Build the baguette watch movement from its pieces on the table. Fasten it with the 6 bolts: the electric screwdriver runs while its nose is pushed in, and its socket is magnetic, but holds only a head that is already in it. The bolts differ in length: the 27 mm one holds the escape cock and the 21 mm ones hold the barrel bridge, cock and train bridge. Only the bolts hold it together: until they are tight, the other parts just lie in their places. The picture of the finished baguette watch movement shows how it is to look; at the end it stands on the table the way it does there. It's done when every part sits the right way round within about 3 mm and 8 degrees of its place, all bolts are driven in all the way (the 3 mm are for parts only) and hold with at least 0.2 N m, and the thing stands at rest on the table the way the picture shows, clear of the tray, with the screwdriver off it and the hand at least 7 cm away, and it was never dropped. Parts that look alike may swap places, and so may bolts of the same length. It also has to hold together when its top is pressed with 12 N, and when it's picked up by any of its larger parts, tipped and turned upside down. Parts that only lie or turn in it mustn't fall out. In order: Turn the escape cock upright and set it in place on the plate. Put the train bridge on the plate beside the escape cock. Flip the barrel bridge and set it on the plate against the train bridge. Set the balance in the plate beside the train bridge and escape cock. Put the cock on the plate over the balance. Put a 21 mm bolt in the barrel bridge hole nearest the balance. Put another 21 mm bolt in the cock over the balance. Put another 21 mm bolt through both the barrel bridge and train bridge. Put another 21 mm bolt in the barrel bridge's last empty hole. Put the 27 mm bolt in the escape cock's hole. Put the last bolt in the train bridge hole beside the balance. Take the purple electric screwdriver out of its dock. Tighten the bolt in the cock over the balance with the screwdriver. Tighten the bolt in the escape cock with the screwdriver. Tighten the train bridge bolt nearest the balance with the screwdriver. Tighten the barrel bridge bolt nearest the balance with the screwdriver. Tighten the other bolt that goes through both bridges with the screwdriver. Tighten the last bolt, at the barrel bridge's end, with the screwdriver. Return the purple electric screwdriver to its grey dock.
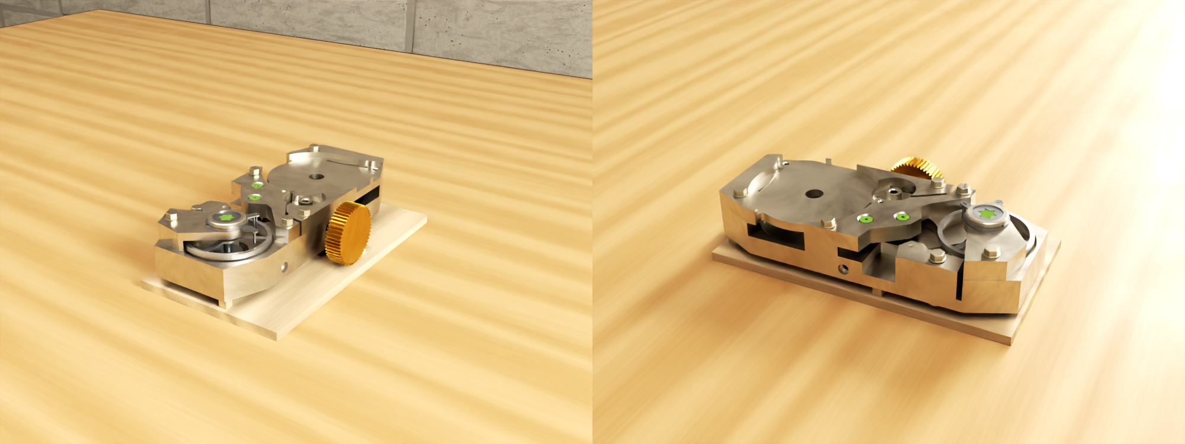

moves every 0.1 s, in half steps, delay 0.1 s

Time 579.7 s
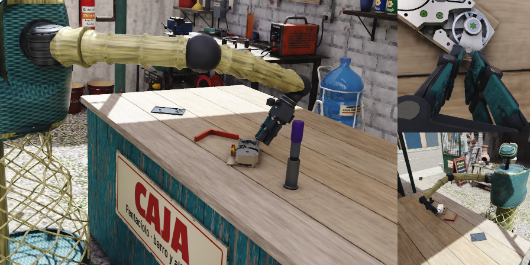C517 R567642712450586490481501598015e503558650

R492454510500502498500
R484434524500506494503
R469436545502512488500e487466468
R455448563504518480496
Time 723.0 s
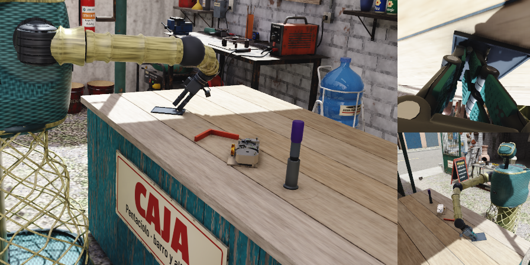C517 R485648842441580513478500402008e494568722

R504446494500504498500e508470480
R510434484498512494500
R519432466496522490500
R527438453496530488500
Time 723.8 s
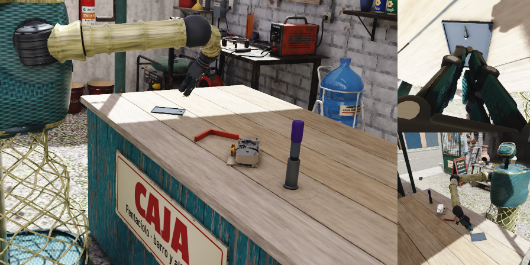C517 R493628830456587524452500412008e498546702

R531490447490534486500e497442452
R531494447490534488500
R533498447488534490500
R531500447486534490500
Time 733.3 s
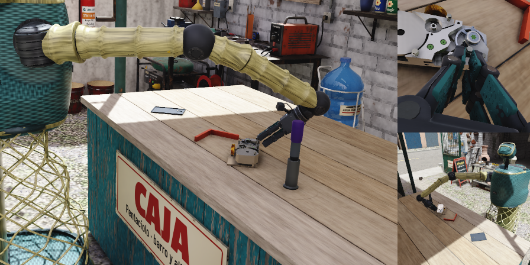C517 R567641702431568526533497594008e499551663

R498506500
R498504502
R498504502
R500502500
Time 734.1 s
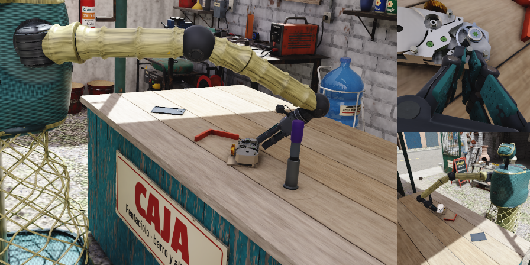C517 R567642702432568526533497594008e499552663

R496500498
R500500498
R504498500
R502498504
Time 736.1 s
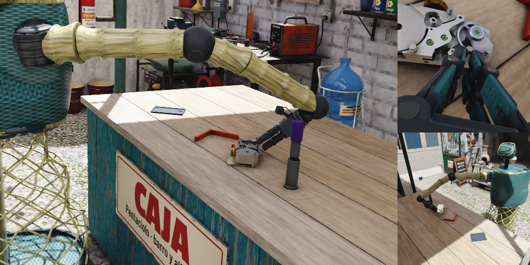C517 R567644702432568526533497594008e499553664

hold
hold
hold
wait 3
R498500500500500500514
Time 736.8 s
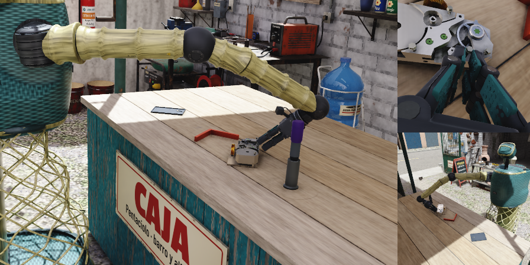C517 R567644702432568526533497594008e500554664

R498500500500500500507
hold
hold
hold
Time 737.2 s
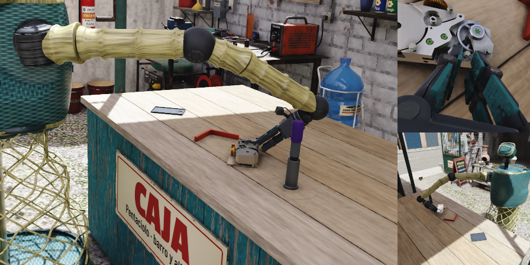C517 R567644702432568526533497594015e499554664

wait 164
R500498502
R500486502
R500472502
R494450510498500496500
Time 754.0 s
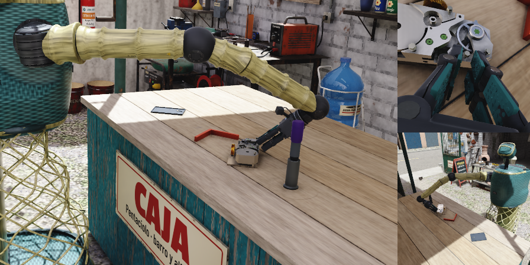C517 R567643702431568526533497594015e499553664

R486434518496498494500e490430478
R488446516498498494500e489452470
R494478508e493496470
Re497524470
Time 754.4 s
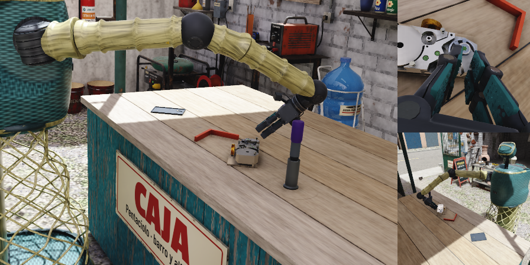C517 R565632705434571525532497595015e498542660

Re497528470
Re497528472
Re497530472
Re498530474
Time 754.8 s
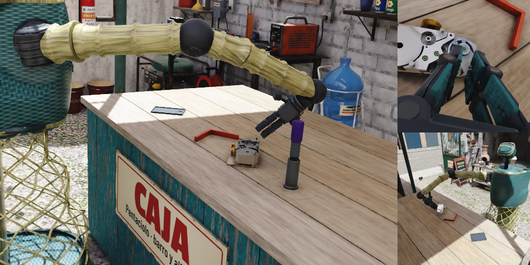C517 R565632705434571525532497595015e497547653

Re498532476
R500500500e498532478
R498496502500500500505e498530478
R484484522496500492500
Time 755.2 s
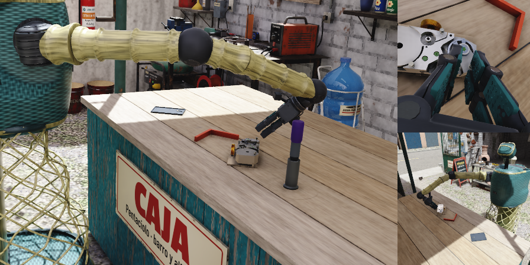C517 R565632705434571525532497595015e497554648

R469468551494498480500
R453462573491496472497
R447468581489496470500
R448482585489496468500
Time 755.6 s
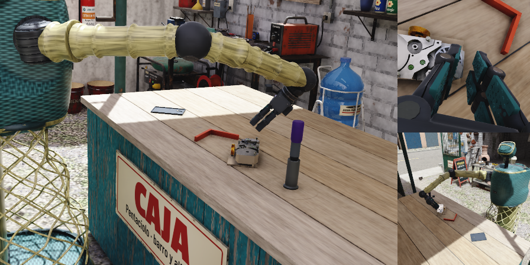C517 R560627714443579520530497595019e494546642

R450494587491496466500e486444500
R448498585491496466500
R446498585491496466500e492448520
R448494589491496466500
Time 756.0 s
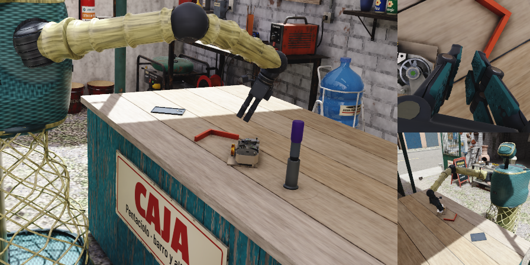C517 R548626732463592512526498596017e492533642

R446500587491496466500e497446544
R446500587491496466500
R448500585491496466500e495442564
R446498587493494466500
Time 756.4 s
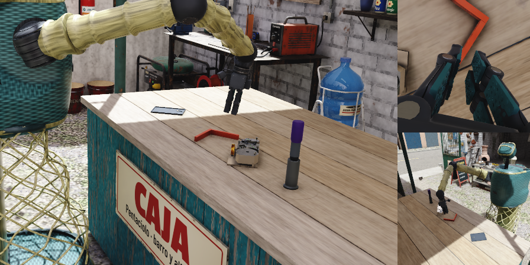C517 R537626750487599505523498597017e490520651

R446500587493494466500e490440588
R446498587493496466500
R446498587493496466500e478440612
R446498589493496466500
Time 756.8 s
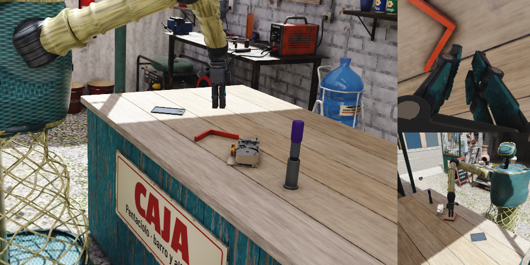C517 R525626769512599499519498598017e488507671

R446500587493496466500e468452629
R446498589493496466500
R446498589493494466500e457466637
R446498589495494466500
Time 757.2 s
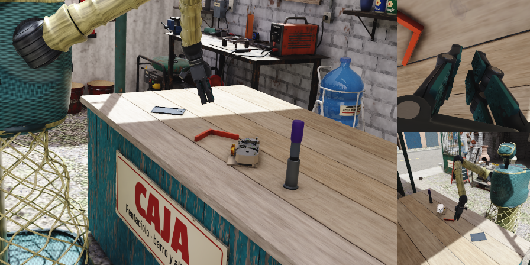C517 R514626788537593495516499599017e481496698

R446500587495496466500e444484635
R446498585495496464500
R446498585495494464500e448510621
R446502585495494466500e452524615
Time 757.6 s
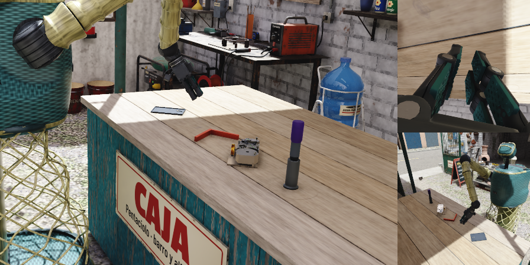C517 R502626806559580493512499599017e469492728

R448512587497496466500e466548607
R448522585497496466500e492580588
R449534579497496468500e515610572
R461550565497496472500e527626558
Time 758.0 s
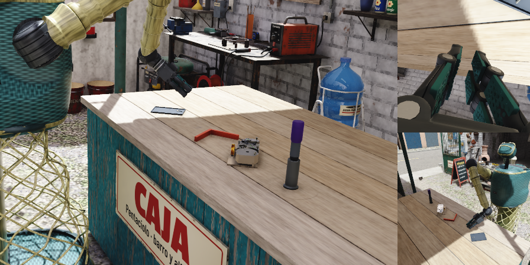C517 R491628825577563494508500600017e462502749

R473564547498496480500e531628539
R482566526500498488500e532614519
R494552508e534590499
R500530500e526558490
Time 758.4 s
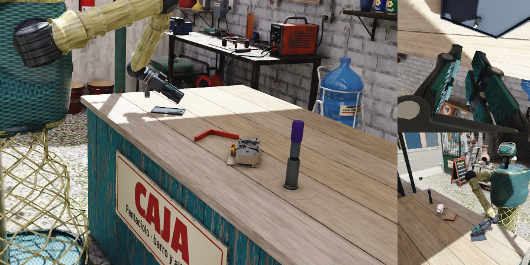C517 R484640836586551494506500600017e468527759

R500514498
hold
hold
hold
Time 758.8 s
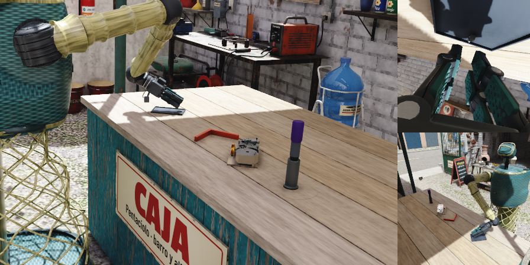C517 R483644836586550495506500600017e471535757

hold
hold
hold
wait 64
R500504500e504510500
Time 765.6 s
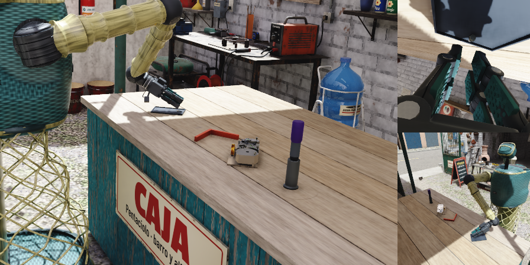C517 R484644836586550495506500600017e471535757

R502514500e510524496
R502520500e514536494
R500520500e514538492
R500512502e510528494
